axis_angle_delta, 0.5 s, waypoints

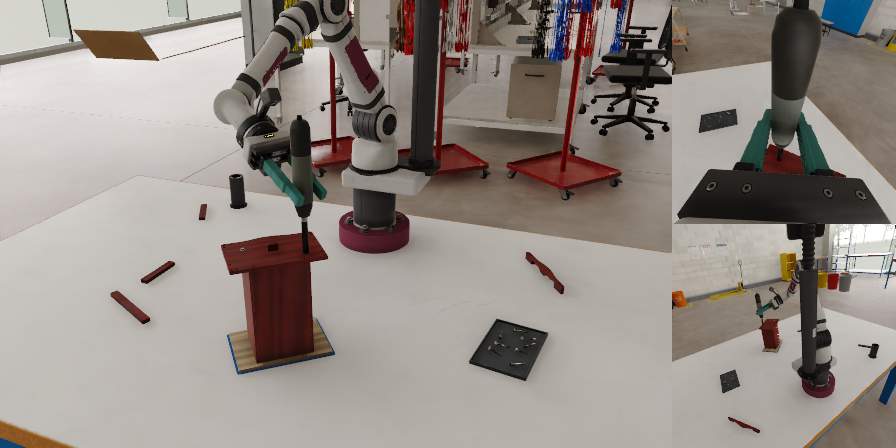R 473 63 298, 45 80 -40, 87 -49 0, 32. Camera 1274 463 649, -83 -37 -41, -40 92 -2

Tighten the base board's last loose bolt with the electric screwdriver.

position: 0.0 0.0 -0.5; rotation: -0.73 -0.06 -0.68 0.4; gripper: 2.2
